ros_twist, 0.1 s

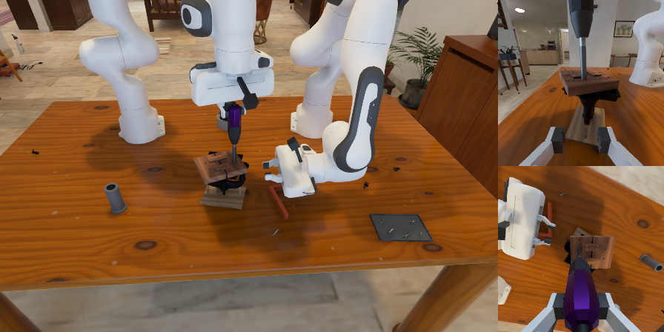R 463 15 316, 3 -3 -100, 36 -93 4, 33. L 465 112 120, 0 -100 -1, -100 0 0, 36. Camera 1118 3 669, -78 6 -63, 7 100 1

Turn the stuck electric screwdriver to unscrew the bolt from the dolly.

right_twist: {linear: {x: 0.000, y: 0.000, z: 0.000}, angular: {x: 0.00, y: 0.00, z: 0.00}}
right_gripper: {position: 0.000}
left_twist: {linear: {x: 0.000, y: 0.000, z: 0.000}, angular: {x: 0.00, y: 0.00, z: 0.00}}
left_gripper: {position: 0.036}
